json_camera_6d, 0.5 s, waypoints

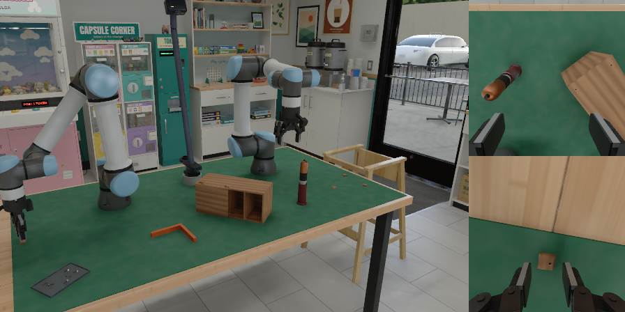R -802 288 1382, -1 95 32, -66 -24 71, 34. L 230 -63 1546, -1 95 31, -86 15 -49, 85. Camera 758, 0 -95 -32
{"right": {"position": [-0.802, 0.288, 1.382], "rotation": [-0.749, 0.208, -0.629, -0.663, -0.243, 0.708], "gripper": 0.034}, "left": {"position": [0.230, -0.063, 1.546], "rotation": [0.511, 0.273, -0.815, -0.860, 0.154, -0.487], "gripper": 0.085}}

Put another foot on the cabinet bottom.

{"right": {"position": [-0.802, 0.296, 1.385], "rotation": [-0.830, 0.174, -0.529, -0.557, -0.269, 0.786], "gripper": 0.034}, "left": {"position": [0.230, -0.063, 1.546], "rotation": [0.511, 0.273, -0.815, -0.860, 0.155, -0.487], "gripper": 0.085}}
